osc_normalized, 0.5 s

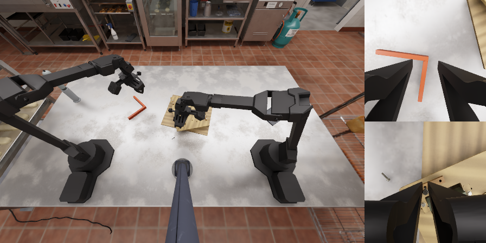R 241 27 832, 4 21 -98, 99 -16 0, 6. L 397 239 906, 14 -11 -98, -64 -77 0, 30. Head 0 60. Camera -93 0 1412, 50 0 -87, 0 -100 0

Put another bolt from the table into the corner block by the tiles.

[0.000, 0.000, -0.025, 0.008, -0.001, -0.002, 1.00, 0.000, 0.000, 0.000, 0.000, 0.000, 0.000, 0.10, 0.000, 0.000]
